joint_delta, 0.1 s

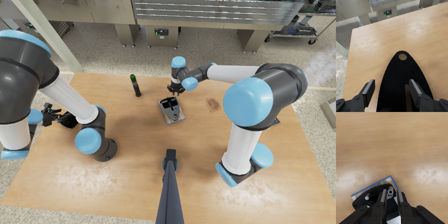R joints 32 23 104 127 91 35, 486 -7 79, 1 -1 -100, -6 -100 1, 21. L joints -106 1 140 115 51 43, 264 751 71, 70 -15 -70, -32 -94 -12, 68. Camera -95 5 846, 48 4 -88, 8 -100 0

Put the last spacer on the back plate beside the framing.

R481462498460500451509
